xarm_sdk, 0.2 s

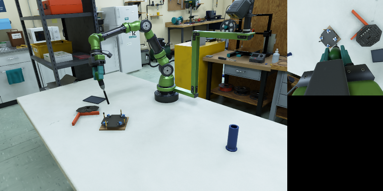R 452 -87 249, 21 31 -93, 23 -94 -27, 36. Camera 946 965 590, -56 -73 -38, -77 63 -6
arm.set_servo_cartesian([451.8, -86.9, 249.3, -164.0, -15.5, 9.5])
arm.set_gripper_position(326)

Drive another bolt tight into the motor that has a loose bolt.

arm.set_servo_cartesian([464.6, -134.9, 252.1, -167.1, -17.8, 4.9])
arm.set_gripper_position(0)
